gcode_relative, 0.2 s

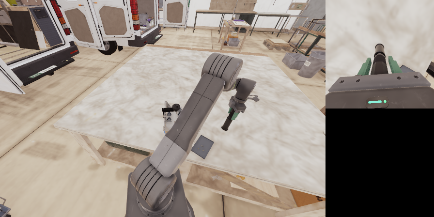R 422 -545 141, -1 -1 -100, -98 18 1, 50. Base. Camera -87 -14 736, 73 -10 -68, -13 -99 0

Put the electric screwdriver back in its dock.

G91 G1 X0.0 Y-0.6 Z3.6
